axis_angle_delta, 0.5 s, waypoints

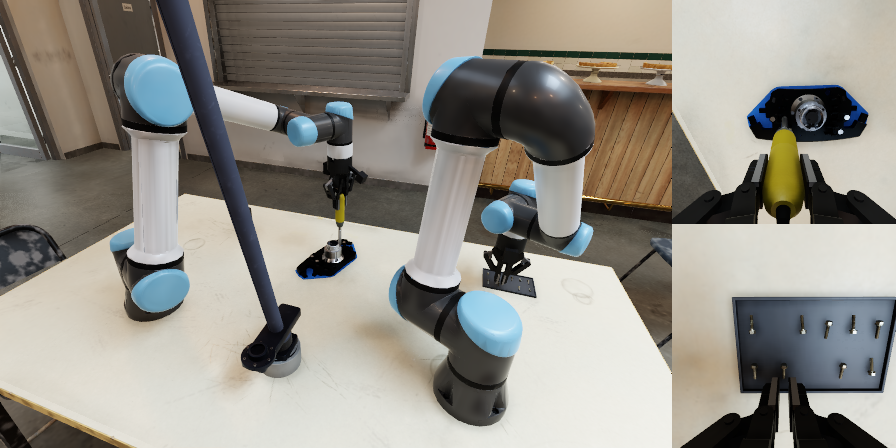R 466 -497 42, 0 0 -100, -2 -100 0, 8. L 470 14 205, 2 -1 -100, -94 34 -2, 29. Camera -506 -309 682, 83 28 -48, 33 -94 1

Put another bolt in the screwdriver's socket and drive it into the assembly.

right position: 0.0 0.0 0.0; gripper: 0.9
left position: 0.0 0.0 -0.1; gripper: 2.0
